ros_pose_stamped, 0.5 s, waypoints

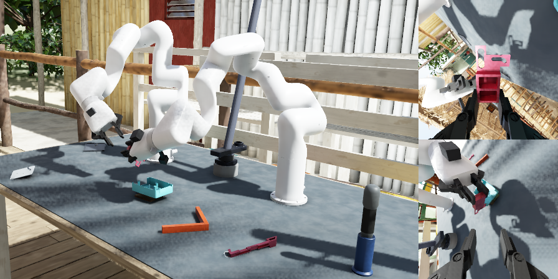R 376 -232 169, -2 79 -61, 62 -47 -63, 41. L 402 -105 153, -4 -93 -37, 70 24 -68, 31. Camera 1287 1016 518, -74 -64 -22, -66 75 4
right_pose: {position: {x: 0.3758, y: -0.2324, z: 0.1689}, orientation: {x: -0.846, y: -0.299, z: -0.136, w: 0.420}}
right_gripper: {position: 0.0405}
left_pose: {position: {x: 0.4024, y: -0.1048, z: 0.1531}, orientation: {x: 0.320, y: 0.761, z: -0.528, w: 0.197}}
left_gripper: {position: 0.0314}

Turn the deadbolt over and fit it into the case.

right_pose: {position: {x: 0.3723, y: -0.2569, z: 0.1832}, orientation: {x: -0.909, y: -0.388, z: -0.052, w: 0.141}}
left_pose: {position: {x: 0.3941, y: -0.0970, z: 0.1291}, orientation: {x: 0.505, y: 0.799, z: -0.287, w: 0.155}}
left_gripper: {position: 0.0004}
